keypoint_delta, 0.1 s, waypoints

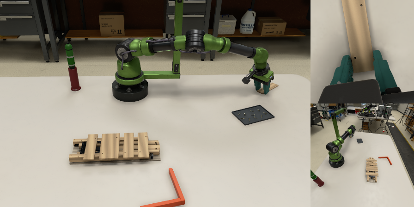R 511 706 1179, 32 91 25, 63 0 -77, 35. Camera 723, 0 56 83, 100 0 0

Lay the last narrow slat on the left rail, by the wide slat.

R500500499504499496497499507
